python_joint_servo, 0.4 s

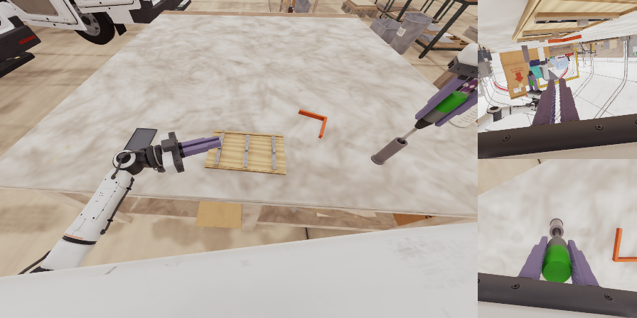R joints 98 73 -85 64 -92 104 -147, 439 -594 215, -2 2 -100, 66 75 1, 37. L joints 15 27 -21 93 -69 55 -79, 491 30 125, 26 -96 -6, 97 26 0, 8. Torso joints 327. Base. Camera 141 -8 525, 56 -6 -82, -11 -99 0
right.servo_j([1.714, 1.281, -1.481, 1.124, -1.613, 1.814, -2.571])
right.gripper.move(0.037)
left.servo_j([0.255, 0.465, -0.373, 1.615, -1.207, 0.968, -1.385])
left.gripper.move(0.008)
torso.move(0.327)
base.move(0.000, 0.000, 0.000)

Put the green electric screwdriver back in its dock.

right.servo_j([1.595, 1.318, -1.503, 1.177, -1.581, 1.676, -2.553])
right.gripper.move(0.027)
left.servo_j([0.254, 0.465, -0.373, 1.615, -1.207, 0.968, -1.387])
left.gripper.move(0.009)
